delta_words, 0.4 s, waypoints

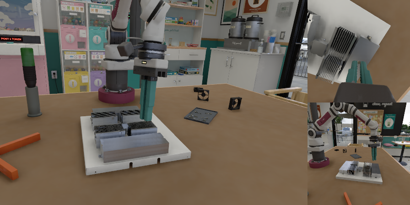R -9 189 493, -4 99 -12, 68 -7 -73, 6. Camera 298, 2 30 95, 100 -5 0

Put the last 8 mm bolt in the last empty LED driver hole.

R left 96 down 28 near 51 tipaway 10 cw 15 tipright 10 close 6
